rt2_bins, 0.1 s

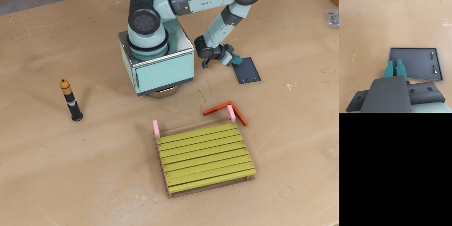R 28 362 30, -4 76 -64, 100 6 0, 12. Camera 1105 -281 1219, -60 17 -78, 33 94 -5

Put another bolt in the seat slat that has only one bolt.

0 128 128 128 128 128 128 222
